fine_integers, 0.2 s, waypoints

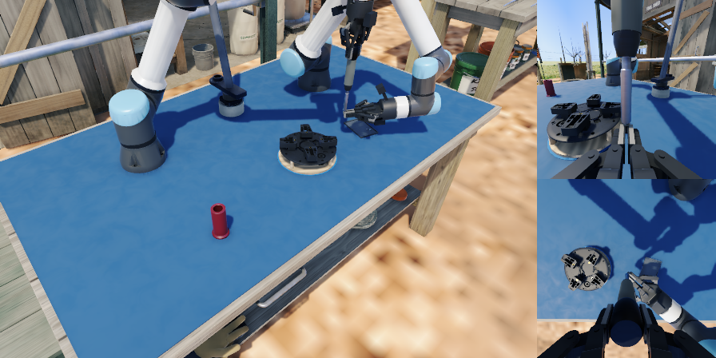R 417 183 329, 2 -1 -100, 0 100 -1, 35. L 432 200 102, -64 -76 -12, -77 64 0, 3. Camera 1108 -781 788, -57 50 -65, 66 75 0
41663,18294,32873,12,31224,-210,3458,43180,20014,10194,7339,-15763,6495,317

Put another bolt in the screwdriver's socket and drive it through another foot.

41664,18290,32473,26,31283,-103,2539,43163,19998,10260,7379,-15853,6466,289
